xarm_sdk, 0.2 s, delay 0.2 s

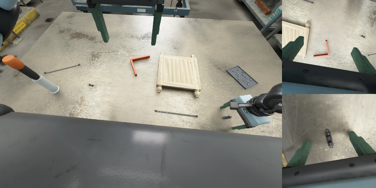R 354 -397 775, 0 0 -100, 97 26 0, 89. L 428 58 1090, 0 0 -100, 0 100 0, 110. Base. Head 5 63. Camera 192 6 1247, 46 4 -89, 10 -100 0
right.set_servo_cartesian([353.6, -396.8, 775.0, -179.7, 0.0, 105.0])
right.set_gripper_position(688)
left.set_servo_cartesian([428.2, 57.6, 1089.5, 179.8, 0.1, -179.7])
left.set_gripper_position(850)
base.move(0.0, 0.0, 0.0)
head.move(5.5, 62.6)

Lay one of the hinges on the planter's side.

right.set_servo_cartesian([353.5, -396.8, 775.0, -180.2, 0.1, 105.0])
right.set_gripper_position(642)
left.set_servo_cartesian([428.2, 57.6, 1089.6, 179.8, 0.1, -179.7])
